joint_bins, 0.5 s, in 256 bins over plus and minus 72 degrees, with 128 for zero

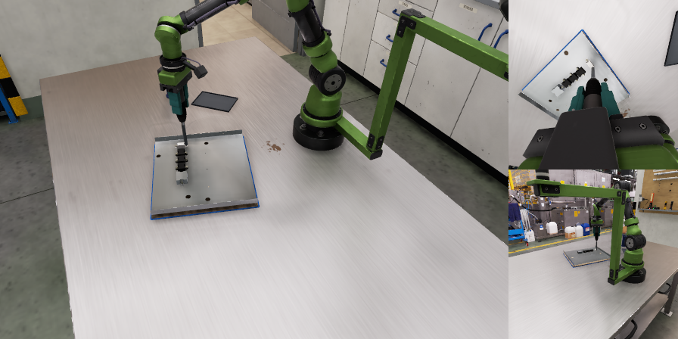R joints 11 22 -6 94 -19 75 7, 418 -113 163, 0 0 -100, -71 -70 0, 30. Camera 634 802 752, -33 -66 -67, -90 44 0

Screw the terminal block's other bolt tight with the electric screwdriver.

128 129 128 129 129 125 129 0
